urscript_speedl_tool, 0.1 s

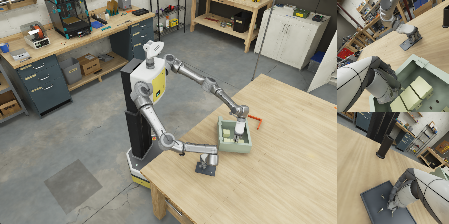R 246 1549 1066, 0 100 0, -23 0 97, 0, tips 19 45 121, 20 57 122, 7 48 69, -11 46 61. L 512 1428 1239, 6 100 5, 26 -7 96, 22, tips 15 -31 133, 26 -69 134, 7 -69 134, -11 -46 61. Base. Camera 1554, -1 68 74, 100 1 0

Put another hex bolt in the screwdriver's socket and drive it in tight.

speedl(in_tool([0.000, 0.000, 0.000, 0.00, 0.00, 0.00]), a=5) # right
rq_move(255) # right
set_thumb([0.000, 0.000, 0.000]) # right
set_index([0.000, 0.000, 0.000]) # right
set_middle([0.000, 0.000, 0.000]) # right
set_ring([0.000, 0.000, 0.000]) # right
speedl(in_tool([-0.002, 0.003, -0.039, 0.00, 0.00, 0.00]), a=5) # left
rq_move(238) # left
set_thumb([0.000, 0.000, 0.000]) # left
set_index([0.000, 0.000, 0.000]) # left
set_middle([0.000, 0.000, 0.000]) # left
set_ring([0.000, 0.000, 0.000]) # left
set_base([0.000, 0.000, 0.00])
